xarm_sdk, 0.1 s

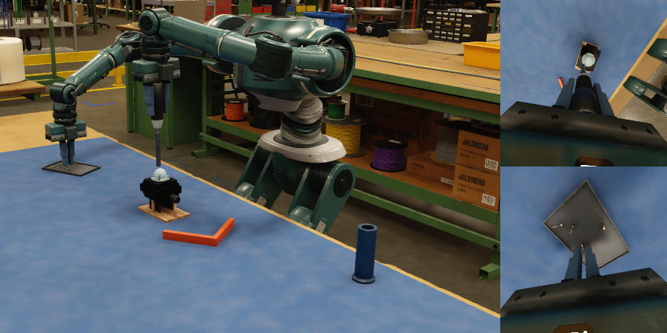R 507 -392 792, 0 0 -100, -100 -2 0, 8. L 467 72 1033, -1 0 -100, -99 -17 1, 34. Base. Camera 1268 1432 1377, -60 -74 -30, -78 62 2
right.set_servo_cartesian([507.0, -391.9, 792.0, 179.8, 0.2, -88.8])
right.set_gripper_position(64)
left.set_servo_cartesian([467.0, 72.0, 1032.5, 179.5, -0.2, -80.2])
left.set_gripper_position(263)
base.move(0.0, 0.0, 0.0)

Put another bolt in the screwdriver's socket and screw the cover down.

right.set_servo_cartesian([507.5, -391.8, 788.5, 179.8, 0.2, -88.8])
right.set_gripper_position(71)
left.set_servo_cartesian([466.8, 72.0, 1033.4, 179.5, -0.2, -80.2])
left.set_gripper_position(1)
base.move(0.0, 0.2, 0.0)
